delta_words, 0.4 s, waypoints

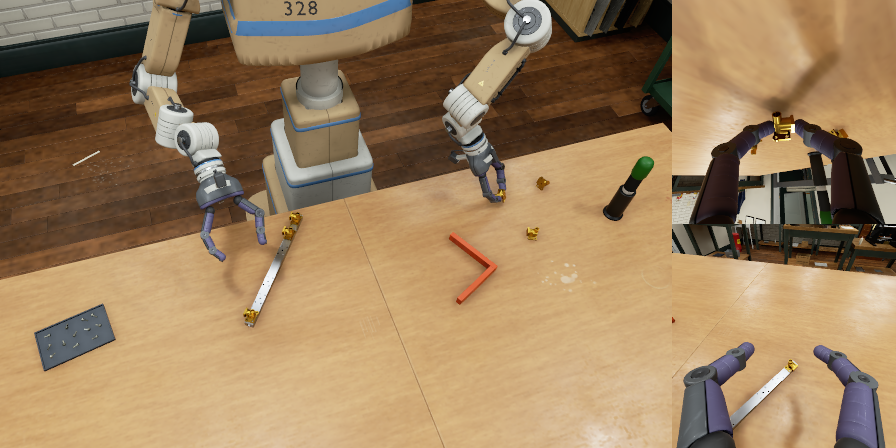R -181 944 630, 40 47 -79, -89 0 -45, 69, tips 0 -43 146, 0 43 146. L 417 1101 900, 52 82 -25, 46 -3 89, 19, tips 0 18 145, 0 -17 146. Base. Camera 1131, 1 81 59, 100 -1 0

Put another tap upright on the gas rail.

R left 1 tipaway 0 open 1t500500500i500500500 L left 95 up 32 near 34 tipnear 15 ccw 10 tipleft 19 close 15t500491497i500514495 B500500500
